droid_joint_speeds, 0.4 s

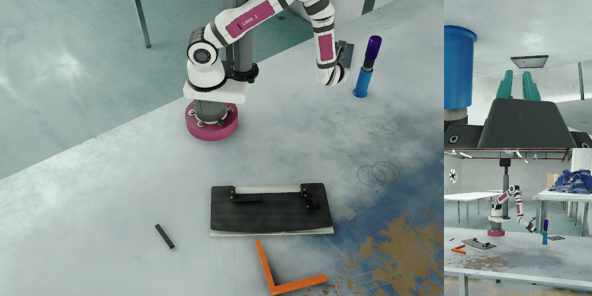R joints -99 51 116 88 63 4, -251 392 64, -82 22 -52, -31 -95 9, 16. Camera 812 264 857, -63 -18 -76, -21 98 -6

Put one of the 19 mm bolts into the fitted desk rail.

[-0.45, 0.30, -0.48, 0.26, 0.04, -0.04, 0.80]
